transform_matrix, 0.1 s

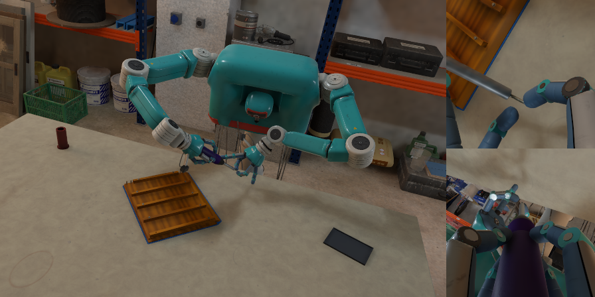R 399 -125 187, -52 61 -60, -79 -61 7, 29, tips 0 -21 122, 21 0 122, 0 22 122, -21 0 122. L 321 -31 86, 27 -60 -76, -91 -41 0, 12, tips 0 13 111, 94 0 110, 0 -12 111, -93 0 111. Base. Camera 1486 69 915, -84 -12 -53, -21 97 12
right matrix: 0.319 -0.792 -0.521 0.399 -0.515 -0.606 0.606 -0.125 -0.796 0.075 -0.601 0.187; gripper: 0.029; thumb: 0.000 -0.021 0.122; index: 0.021 0.000 0.122; middle: 0.000 0.022 0.122; ring: -0.021 0.000 0.122
left matrix: 0.308 -0.912 0.270 0.321 -0.690 -0.410 -0.596 -0.031 0.654 -0.003 -0.756 0.086; gripper: 0.012; thumb: 0.000 0.013 0.111; index: 0.094 0.000 0.110; middle: 0.000 -0.012 0.111; ring: -0.093 0.000 0.111
base: 0.000 0.000 0.000

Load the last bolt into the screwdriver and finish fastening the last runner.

right matrix: 0.319 -0.792 -0.521 0.404 -0.514 -0.606 0.607 -0.130 -0.796 0.074 -0.600 0.194; gripper: 0.014; thumb: 0.001 0.002 0.109; index: -0.013 0.001 0.100; middle: 0.006 -0.011 0.100; ring: 0.010 0.001 0.102
left matrix: 0.308 -0.912 0.271 0.321 -0.690 -0.410 -0.596 -0.031 0.655 -0.003 -0.756 0.086; index: 0.096 0.000 0.109; middle: 0.000 -0.013 0.111; ring: -0.095 0.000 0.109
